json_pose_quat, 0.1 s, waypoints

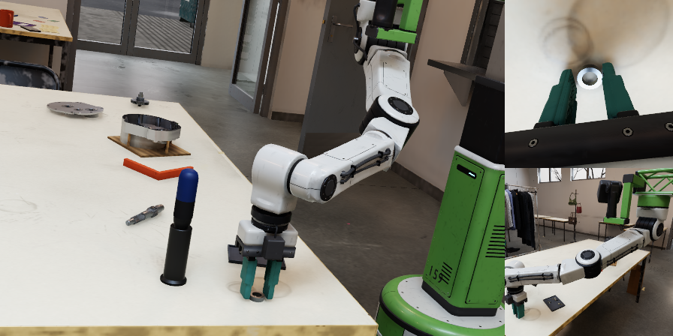R 730 493 17, 0 0 -100, -100 -1 0, 32. Base. Camera 1158 1545 553, -33 -91 -27, -94 29 17
{"arm": {"position": [0.730, 0.493, 0.017], "rotation": [0.001, -0.710, 0.704, 0.002], "gripper": 0.032}, "base": [0.000, 0.000, 0.000]}

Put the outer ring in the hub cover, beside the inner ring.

{"arm": {"position": [0.730, 0.494, 0.017], "rotation": [0.003, -0.710, 0.704, 0.002], "gripper": 0.028}}
